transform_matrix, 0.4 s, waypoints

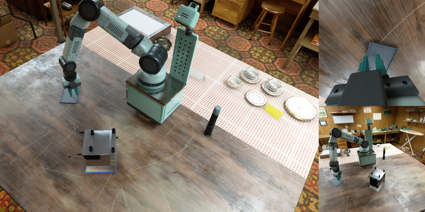R 232 -409 51, 0 0 -100, 89 -45 0, 22. Camera 862 542 1198, -58 -33 -75, -59 80 10
matrix: 0.453 0.891 0.003 0.232 0.891 -0.453 0.002 -0.409 0.003 0.001 -1.000 0.051; gripper: 0.022

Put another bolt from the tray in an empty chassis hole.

matrix: 0.431 0.902 0.003 0.227 0.902 -0.431 -0.001 -0.426 0.001 0.003 -1.000 0.039
